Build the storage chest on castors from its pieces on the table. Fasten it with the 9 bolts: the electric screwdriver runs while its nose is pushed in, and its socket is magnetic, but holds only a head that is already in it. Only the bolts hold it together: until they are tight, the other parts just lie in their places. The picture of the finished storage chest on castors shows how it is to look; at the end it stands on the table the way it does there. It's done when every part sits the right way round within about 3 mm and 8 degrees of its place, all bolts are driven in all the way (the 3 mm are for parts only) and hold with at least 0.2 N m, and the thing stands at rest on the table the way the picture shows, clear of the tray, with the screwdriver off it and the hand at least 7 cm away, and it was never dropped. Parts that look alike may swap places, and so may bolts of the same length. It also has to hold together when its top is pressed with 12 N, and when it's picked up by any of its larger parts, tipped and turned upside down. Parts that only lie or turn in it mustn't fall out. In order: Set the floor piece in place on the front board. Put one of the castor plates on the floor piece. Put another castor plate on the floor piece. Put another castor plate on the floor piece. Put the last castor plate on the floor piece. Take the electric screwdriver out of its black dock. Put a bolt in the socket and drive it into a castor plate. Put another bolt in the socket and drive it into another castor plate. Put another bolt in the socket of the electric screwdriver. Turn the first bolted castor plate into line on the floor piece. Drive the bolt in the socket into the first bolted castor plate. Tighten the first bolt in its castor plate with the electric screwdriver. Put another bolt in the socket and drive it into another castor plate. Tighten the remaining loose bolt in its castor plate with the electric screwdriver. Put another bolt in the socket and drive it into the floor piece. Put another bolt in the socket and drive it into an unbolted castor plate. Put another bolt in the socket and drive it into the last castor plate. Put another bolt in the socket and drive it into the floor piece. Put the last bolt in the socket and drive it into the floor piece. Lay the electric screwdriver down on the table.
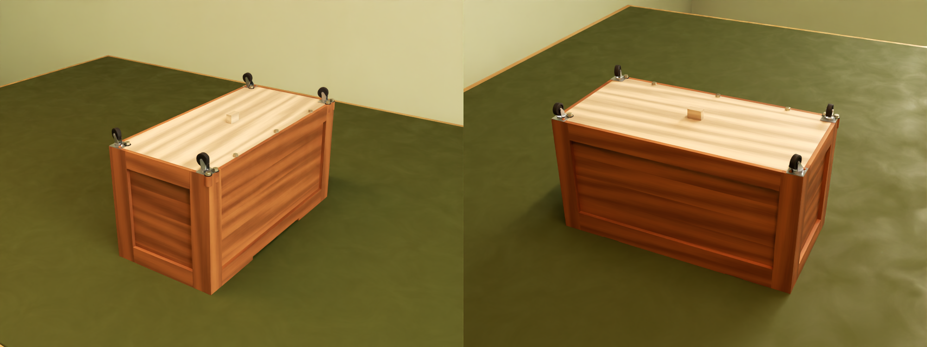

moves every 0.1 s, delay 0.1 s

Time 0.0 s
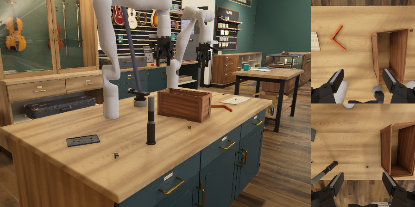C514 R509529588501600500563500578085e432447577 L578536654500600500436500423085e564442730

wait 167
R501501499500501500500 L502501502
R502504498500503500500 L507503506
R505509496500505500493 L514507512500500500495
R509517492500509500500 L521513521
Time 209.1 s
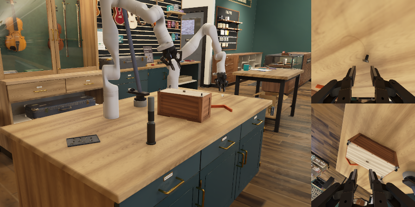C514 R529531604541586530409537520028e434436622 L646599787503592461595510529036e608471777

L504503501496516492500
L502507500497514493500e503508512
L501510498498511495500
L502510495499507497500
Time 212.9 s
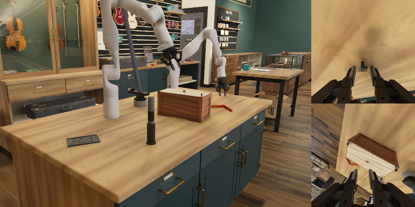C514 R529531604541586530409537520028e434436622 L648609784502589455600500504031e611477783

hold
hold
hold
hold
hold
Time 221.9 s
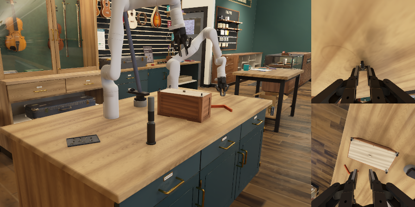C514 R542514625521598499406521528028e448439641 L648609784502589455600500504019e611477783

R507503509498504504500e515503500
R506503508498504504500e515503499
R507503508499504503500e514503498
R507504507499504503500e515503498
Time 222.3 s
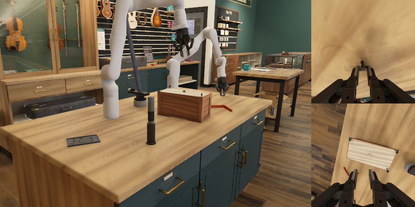C514 R545515629515599495407516533028e455441641 L648609784502589455600500504019e611477783

R507504507499504503500e515504497
R506504506499505503500e515504495
R506503506500505503500e514503494
R506503505500505503500e514504494
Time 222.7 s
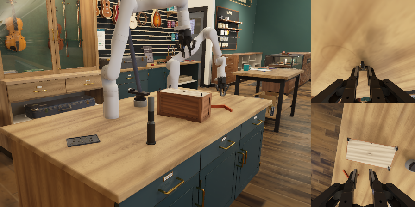C514 R548517632511599493409513539028e461442639 L648609784502589455600500504019e611477783

R506503504501504502500e514504493
R506503504501504502500e513503492
R505502503501505502500e512503491
R505503504501505502500e513504492
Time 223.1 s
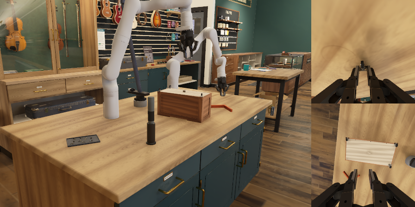C514 R550518633507600493411509545028e467444636 L648609784502589455600500504019e611477783

R505501502501505502500e511503491
R505501501502504502500
R505501501502504501500e510503491
R504500500501504501500e508503488
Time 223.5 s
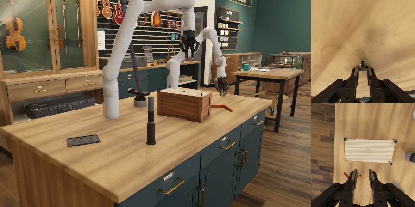C514 R552518634504600495414506551028e471445633 L648609784502589455600500504019e611477783

R504500501501504501500
R504500500502504501500e508503491
R503499500502504501500
R503499499502504501500e506502490
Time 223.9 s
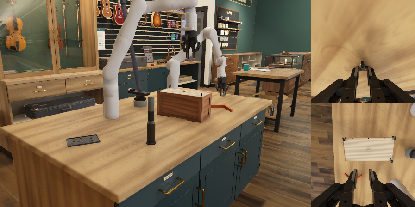C514 R554518634502600496417504556028e474447629 L648609784502589455600500504019e611477783

R503499501502503501500
R503499499501503500500e505502491
R502499500501502500500
R501499498501502500500
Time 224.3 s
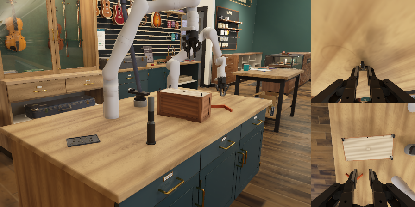C514 R555518634501600498420502560028e476447626 L648609784502589455600500504019e611477783

R501499499502502501500e504502493
R502499500
R502500499501502500500
hold
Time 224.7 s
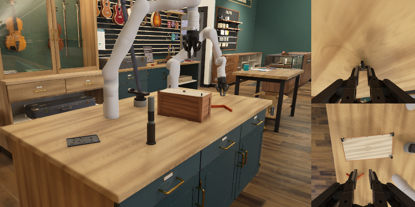C514 R555517634500600500422500562028e478448624 L648609784502589455600500504019e611477783

R500499499500501500500
hold
hold
hold
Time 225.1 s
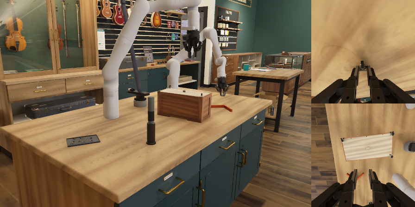C514 R555517634501600500422500563028e478448624 L648609784502589455600500504019e611477783

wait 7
R500500500500500500493 L500498500
L499492500
L498481498500499501500
L496469493499498503500
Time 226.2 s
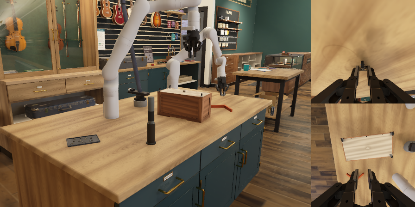C514 R555517634501600500422500563021e478448624 L647607784502589455600500504019e610475782

L490468483498495506500
L482474473497491511500
L477482466496488514500e496488478
L477485464495488514500
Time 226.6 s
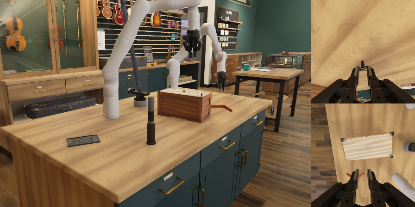C514 R555517634501600500422500563021e478448624 L642595775497588452598512514019e605467775

L477487464495488515500
L476488464496488515500
L476487463497489515500
L477486463497489516500e497493478
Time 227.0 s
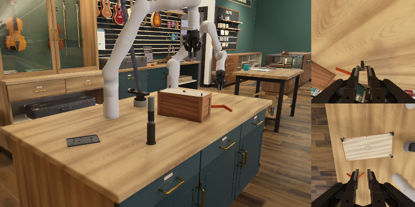C514 R555517634501600500422500563021e478448624 L632589760488583446590533530019e603463767

L477487463497489516500
L477486464497489516500
L477485464498489516500
L477485463498490516500
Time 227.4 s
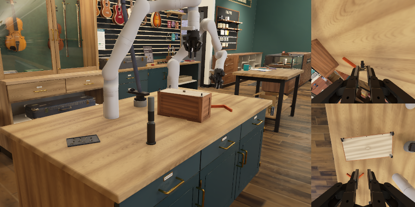C514 R555517634501600500422500563021e478448624 L622583744479577440573553542019e602461759

L477485462499490516500
L478486464499490517500
L478486464499490517500e497497481
L478486463499491517500
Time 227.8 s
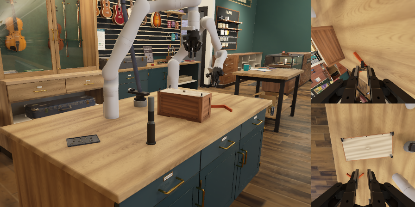C514 R555517634501600500422500563021e478448624 L613576729470571436551569551019e599458751

L477486461500491517500
L477485463500491517500
L477484464500492518500
L478484464500492518500
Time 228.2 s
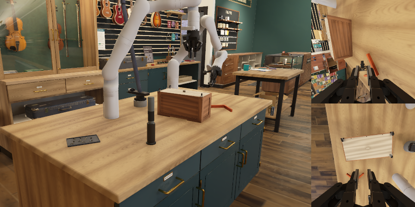C514 R555517634501600500422500563021e478448624 L603570713462562432526578557019e596456744

L478485463501492518500
L478485463501492517500
L478486464502493517500
L478486464502494518500e495500481
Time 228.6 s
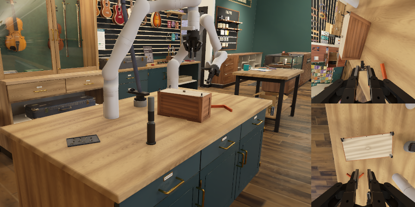C514 R555517634501600500422500563021e478448624 L594564697455553428498580560019e593455737

L479485464502494518500
L478485464502494518500
L477484464502494518500
L476484464502495519500
